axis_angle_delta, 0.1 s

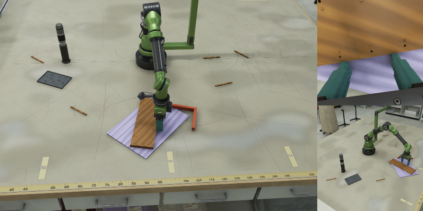R 488 14 20, 0 1 -100, -98 19 0, 70. Camera 1506 -97 1079, -73 7 -68, 8 100 2

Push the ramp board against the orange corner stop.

position: 0.2 0.1 0.1; rotation: -0.98 0.20 0.00 0.7; gripper: 3.0
